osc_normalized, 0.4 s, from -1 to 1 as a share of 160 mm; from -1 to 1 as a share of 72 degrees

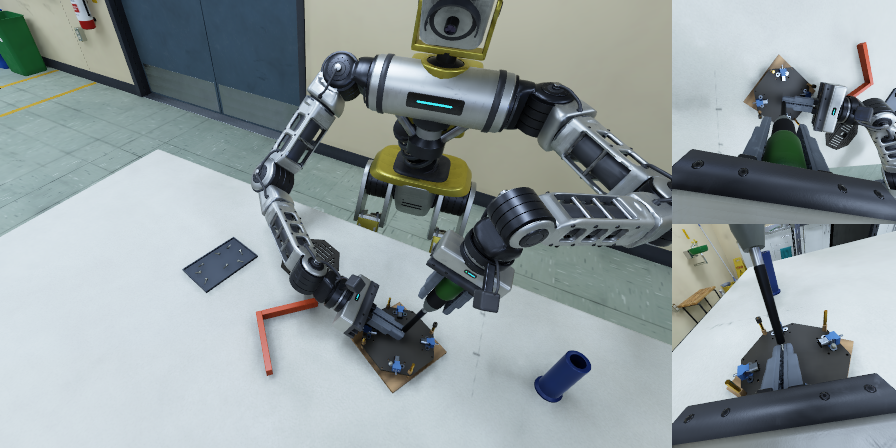R 465 43 36, 5 92 -38, 100 -6 0, 2. L 468 90 172, 0 -27 -96, -17 -95 27, 36. Base. Camera 856 24 658, -70 -21 -68, -32 95 4

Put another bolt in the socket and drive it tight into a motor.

[0.000, 0.000, 0.000, 0.000, 0.000, 0.000, 0.91, -0.002, -0.008, -0.041, 0.000, 0.000, 0.000, 0.52, 0.000, 0.000, 0.000]
